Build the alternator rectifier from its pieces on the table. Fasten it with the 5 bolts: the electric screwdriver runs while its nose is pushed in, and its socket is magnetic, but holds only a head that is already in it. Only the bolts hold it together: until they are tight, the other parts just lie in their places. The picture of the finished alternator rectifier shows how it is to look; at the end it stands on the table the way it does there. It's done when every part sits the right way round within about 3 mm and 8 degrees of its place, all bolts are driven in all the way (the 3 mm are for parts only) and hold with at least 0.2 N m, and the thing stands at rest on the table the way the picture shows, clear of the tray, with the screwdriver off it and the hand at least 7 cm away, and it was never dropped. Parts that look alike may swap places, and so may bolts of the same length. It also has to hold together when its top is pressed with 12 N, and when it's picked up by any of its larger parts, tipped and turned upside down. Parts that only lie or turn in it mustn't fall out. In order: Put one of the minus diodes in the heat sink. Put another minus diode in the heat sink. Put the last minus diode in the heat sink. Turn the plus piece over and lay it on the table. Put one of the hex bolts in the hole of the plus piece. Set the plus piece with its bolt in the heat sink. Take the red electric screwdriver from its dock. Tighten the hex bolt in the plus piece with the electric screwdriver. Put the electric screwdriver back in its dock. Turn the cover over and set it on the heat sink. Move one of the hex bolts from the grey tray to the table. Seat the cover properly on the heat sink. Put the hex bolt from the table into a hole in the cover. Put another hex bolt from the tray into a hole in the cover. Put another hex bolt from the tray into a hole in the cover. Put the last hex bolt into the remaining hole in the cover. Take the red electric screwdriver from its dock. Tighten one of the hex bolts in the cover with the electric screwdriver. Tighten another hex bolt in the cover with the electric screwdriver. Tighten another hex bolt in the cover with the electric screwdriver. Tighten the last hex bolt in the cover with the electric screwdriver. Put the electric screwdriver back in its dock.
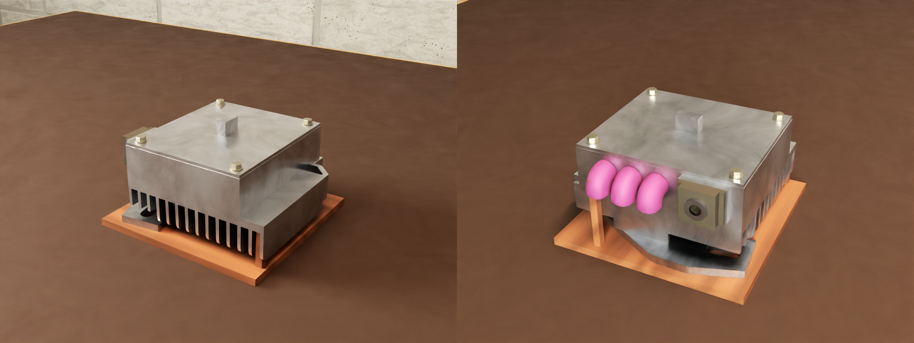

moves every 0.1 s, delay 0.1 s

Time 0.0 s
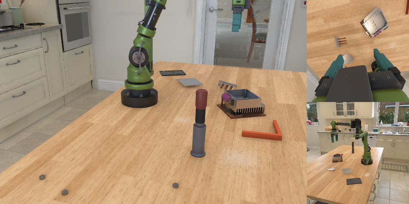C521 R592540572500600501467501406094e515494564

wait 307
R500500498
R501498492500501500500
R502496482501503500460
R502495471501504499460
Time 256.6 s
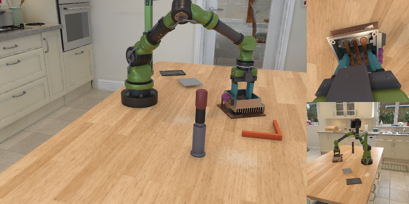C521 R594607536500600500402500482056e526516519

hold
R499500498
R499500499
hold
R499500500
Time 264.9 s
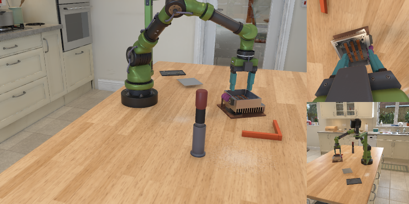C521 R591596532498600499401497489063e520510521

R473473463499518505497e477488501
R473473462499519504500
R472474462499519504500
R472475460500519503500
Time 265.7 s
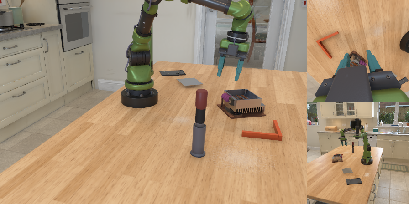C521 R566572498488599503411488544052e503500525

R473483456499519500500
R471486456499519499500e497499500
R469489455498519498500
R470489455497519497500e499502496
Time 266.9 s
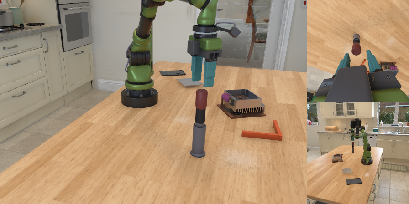C521 R536563449500600501460499592052e501504518

hold
hold
hold
hold
hold
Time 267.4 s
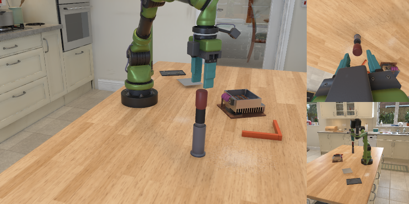C521 R536563448500600500460500592052e501504518

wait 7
R500502500
R500504499
R499509499
R499515499e504501500
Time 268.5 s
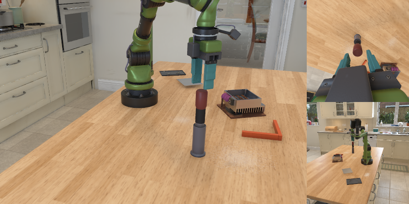C521 R536564448500600500460500592052e501504518

R500520500
R501523500
R500525500
R499525499
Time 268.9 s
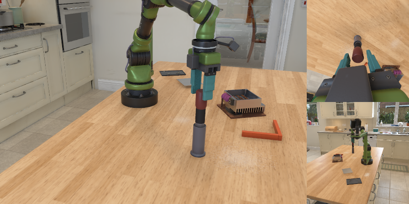C521 R536573448500600500460500592052e502505517

R499524499
R500522499
R501517500
R500512501
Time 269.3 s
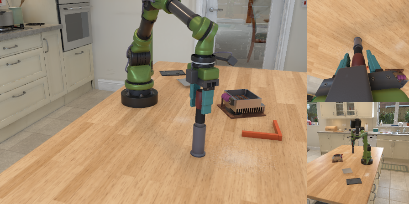C521 R536583448500600500460500592052e502506516

R500507501
hold
hold
R500500500500500500460
R500500500500500500460
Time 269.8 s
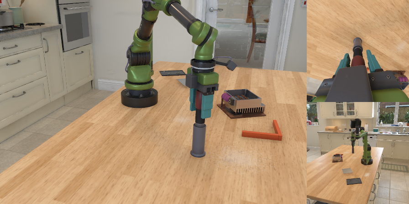C521 R536586448500600500460500592052e502507515

R500500500500500500460
R500500500500500500460
R500500500500500500465
R500500500
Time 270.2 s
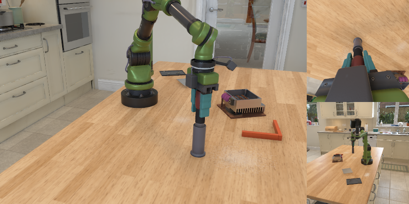C521 R536586448500600500460500592034e502507515

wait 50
R500497500
R500494500
R500487500
R501479500
R501473500
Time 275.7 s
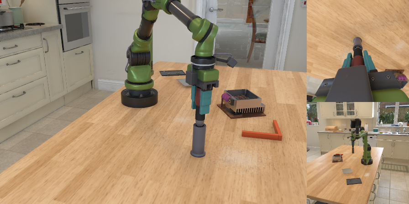C521 R536582448500600500460500592034e502507516

R501471500
R500470500
R500470501
R501472502500499500500
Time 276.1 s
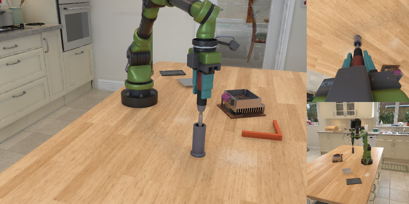C521 R536570448500600500460500592034e502505518

R505474505500497500500
R510478510500491500500
R515483517500485500500
R520488523501480500500
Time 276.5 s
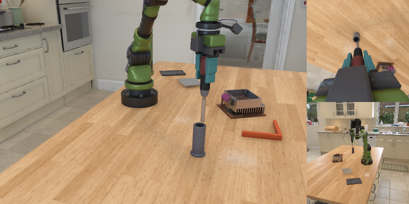C521 R539559451500600500451500587034e503503520

R525492526500476500500
R527495527500474500500
R527496528500474500500
R526496528501474500500
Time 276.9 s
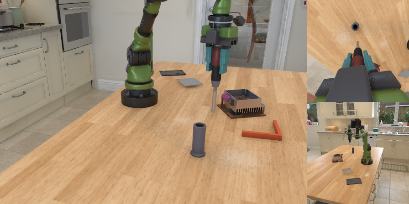C521 R550557462500600500424500564034e504500525

R525496528501473500500e501497507
R524498528500473500500
R523498528500474500500
R524498528500474500500
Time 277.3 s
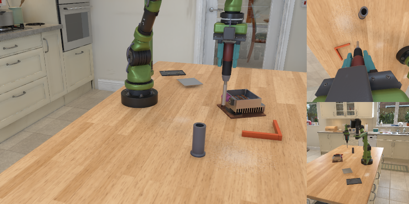C521 R561556475500600500404500529034e505499529

R525499528500474500500
R525501528501474500500
R524502528501473500500
R524502527500473499500
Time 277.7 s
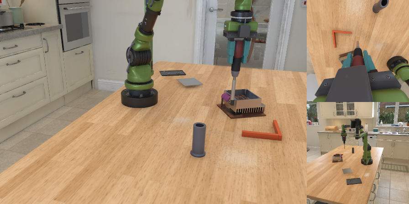C521 R570556485500600500400500495034e508498532

R524502527500474499500
R524502527500474500500
R525502527500474500500
R525503528500474500500
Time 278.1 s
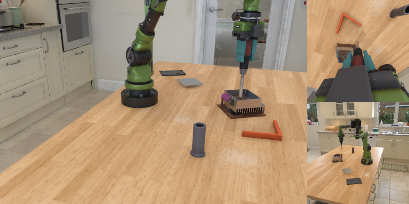C521 R582557498500600500413500451034e512499533

R525504529500473500500
R525504529500473500500e514507498
R524504530501474500500
R524505530501475500500
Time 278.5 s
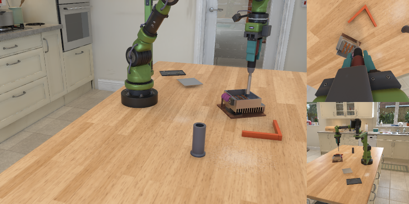C521 R593559511500600500439500421034e518502533

R524507530500475500500
R520509526500479499500
R515510519500484499500
R509508512500490500500
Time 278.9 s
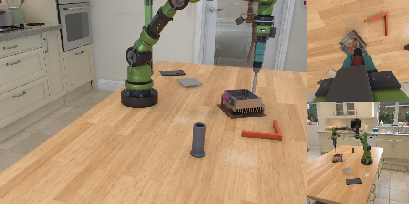C521 R602563522500600500468500405034e525505534

R505506506
R502503502500499500500
hold
hold
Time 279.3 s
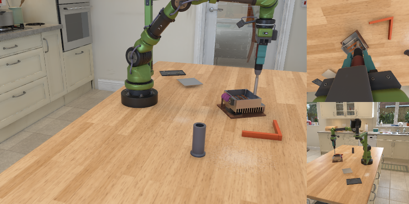C521 R604565525500600500475500403034e527507535

hold
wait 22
R502500502
R503501505
R504504507
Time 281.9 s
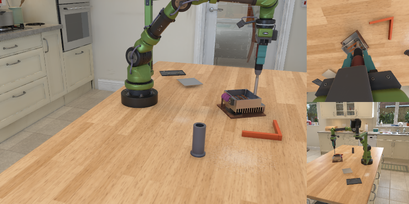C521 R605565525500600500475500403034e528507535

R504506507
R503508504
R501509501
R500508500
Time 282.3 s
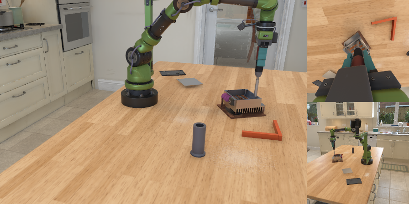C521 R606569528499600500475500403034e529508535

R500505500
hold
R500500500
hold
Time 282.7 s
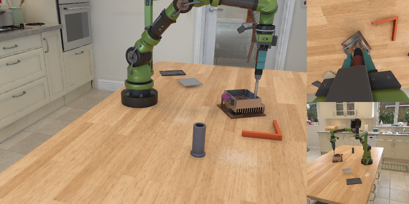C521 R606571528500600500475500403034e529508535

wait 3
R500500500
R500502500
R500503500
R500503500
R500502500
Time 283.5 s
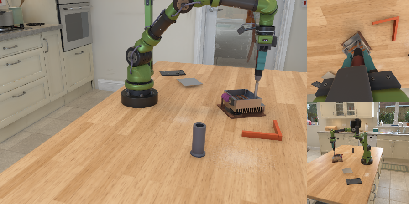C521 R606572528500600500475500403034e529508534

R500502499
R500502499
hold
R500504500
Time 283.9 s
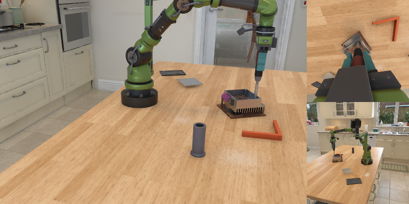C521 R606573527500600501475500403034e529508534

hold
R500505500
hold
hold
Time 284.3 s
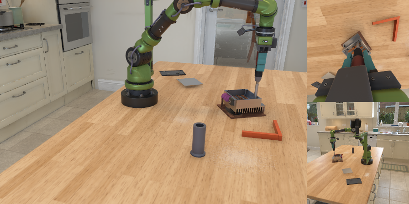C521 R606573527500600500475500403034e529509534

R500504500
R500505499
hold
hold
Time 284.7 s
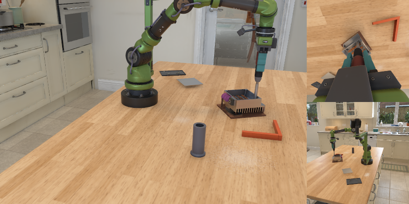C521 R606573527500600500475500403034e529509534

hold
R499505500
hold
R500505500
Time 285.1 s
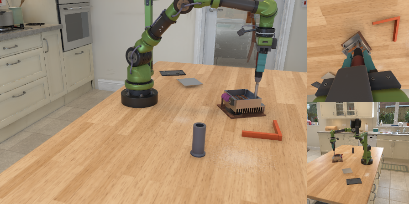C521 R606574527500600501475500403034e529509534

hold
R500505500
hold
R500505499
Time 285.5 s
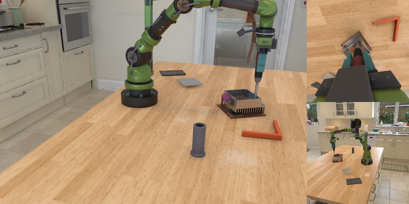C521 R606574528500600500475500403034e529509534

hold
R500505499
R500505500
hold
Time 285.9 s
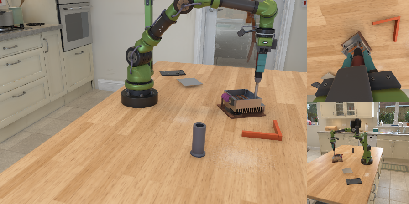C521 R606574527500600501475500403034e530509534

R500505500
hold
R500506500
hold
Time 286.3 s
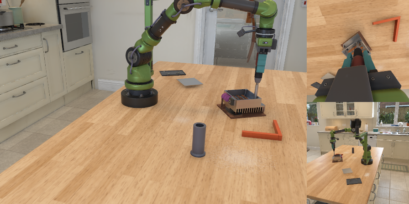C521 R606574527500600500475500403034e530509534

hold
hold
R499506499
hold
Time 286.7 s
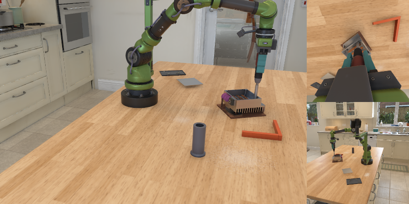C521 R606574528499600500475500403034e530509534

R500505499
hold
hold
hold
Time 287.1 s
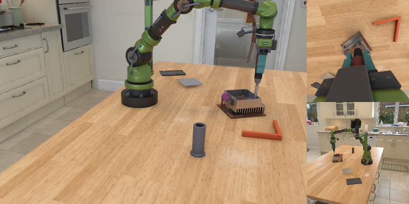C521 R606575527500600501475501403034e530509534

hold
hold
hold
hold
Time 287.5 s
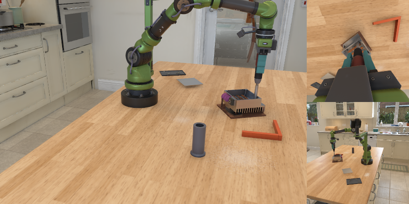C521 R606575527500600501475501403034e530509534

hold
hold
hold
hold
